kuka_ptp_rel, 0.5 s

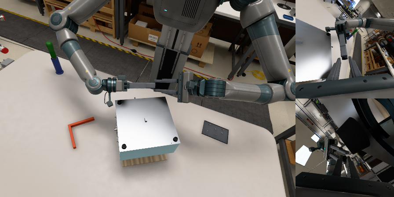R joints 46 41 -83 96 -24 58 24, 402 -10 251, -43 90 1, -64 -30 -71, 17. L joints 37 47 -63 124 94 -48 7, 392 12 250, -16 -85 -50, -64 -29 71, 32. Torso joints 849. Base. Camera 932 75 805, -62 -11 -77, -32 94 13

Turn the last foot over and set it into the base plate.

R: PTP_REL {A1 6.45, A2 1.38, A3 -3.81, A4 4.61, A5 -6.33, A6 -6.06, A7 7.25}
R: GRIP(0.0)
L: PTP_REL {A1 1.24, A2 7.34, A3 2.50, A4 1.84, A5 4.85, A6 -3.71, A7 -3.98}
